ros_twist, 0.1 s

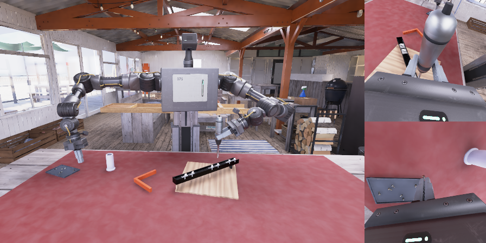R 279 -633 54, 6 17 -98, 17 97 18, 2. L 407 106 210, -8 -88 -48, -100 9 0, 35. Base. Camera 1359 -188 527, -96 11 -24, 11 99 0

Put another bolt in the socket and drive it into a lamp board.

right_twist: {linear: {x: -0.043, y: 0.093, z: 0.066}, angular: {x: 0.18, y: -0.37, z: 1.11}}
right_gripper: {position: 0.000}
left_twist: {linear: {x: -0.026, y: -0.068, z: 0.018}, angular: {x: 0.00, y: 0.00, z: 0.00}}
left_gripper: {position: 0.000}
cmd_vel: {linear: {x: 0.000, y: 0.000}, angular: {z: 0.00}}
